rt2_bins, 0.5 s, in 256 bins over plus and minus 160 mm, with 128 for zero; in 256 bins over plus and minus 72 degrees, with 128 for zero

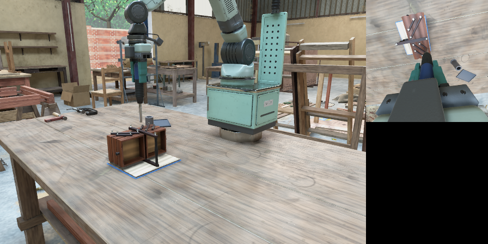R 456 -142 291, 0 0 -100, 2 -100 0, 31. Camera 1030 668 389, -68 -69 -26, -71 70 -1

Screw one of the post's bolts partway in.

0 160 132 130 128 128 128 254
